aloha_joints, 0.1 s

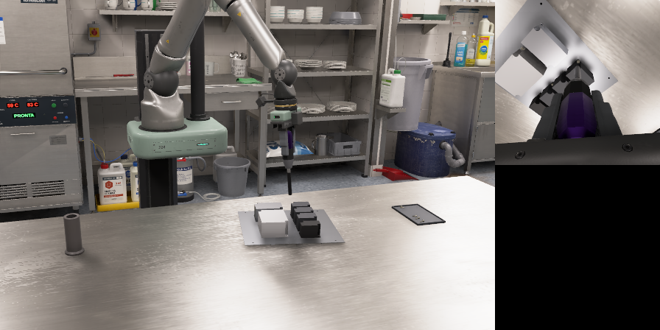R joints -29 29 11 113 -12 32 10, 427 303 209, 10 6 -99, -63 78 -1, 31. Torso joints 583. Base. Camera 1755 -285 595, -90 31 -29, 32 95 2
[-0.504, 0.504, 0.200, 1.978, -0.201, 0.566, 0.168, 0.28, 0.583, 0.000, 0.000, 0.000]

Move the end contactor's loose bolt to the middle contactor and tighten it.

[-0.528, 0.495, 0.172, 1.981, -0.173, 0.568, 0.265, 0.19, 0.583, 0.000, 0.000, 0.000]
